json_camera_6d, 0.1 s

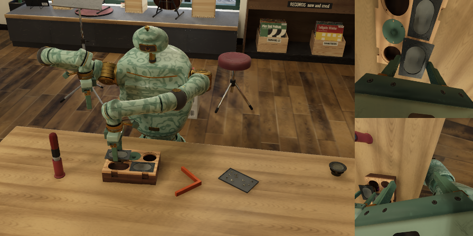R -412 -78 1819, -1 87 50, -27 -48 83, 100. L -253 148 1666, 1 86 51, -8 51 -86, 68. Base. Camera 1089, 1 -87 -50
{"right": {"position": [-0.412, -0.078, 1.819], "rotation": [-0.962, 0.130, -0.240, -0.272, -0.482, 0.833], "gripper": 0.100}, "left": {"position": [-0.253, 0.148, 1.666], "rotation": [0.996, 0.038, -0.075, -0.084, 0.510, -0.856], "gripper": 0.068}, "base": [0.000, 0.000, 0.000]}

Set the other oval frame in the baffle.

{"right": {"position": [-0.412, -0.078, 1.819], "rotation": [-0.962, 0.129, -0.240, -0.272, -0.482, 0.833], "gripper": 0.100}, "left": {"position": [-0.254, 0.149, 1.667], "rotation": [0.996, 0.026, -0.083, -0.083, 0.562, -0.823], "gripper": 0.058}, "base": [0.000, 0.000, 0.000]}
